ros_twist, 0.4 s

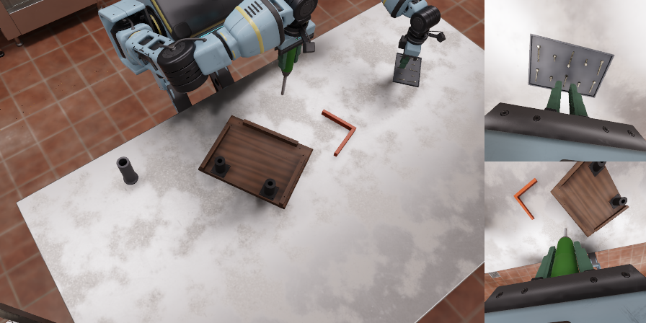R 421 51 1097, -1 0 -100, -1 -100 0, 34. L 480 599 794, 0 0 -100, 61 -79 0, 15. Base. Camera 986 -524 1961, -39 29 -88, 59 81 1

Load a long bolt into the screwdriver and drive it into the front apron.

right_twist: {linear: {x: 0.000, y: 0.000, z: 0.000}, angular: {x: 0.00, y: 0.00, z: 0.00}}
right_gripper: {position: 0.000}
left_twist: {linear: {x: 0.005, y: 0.003, z: -0.036}, angular: {x: -0.01, y: -0.01, z: -0.08}}
left_gripper: {position: 0.013}
cmd_vel: {linear: {x: 0.000, y: 0.000}, angular: {z: 0.000}}
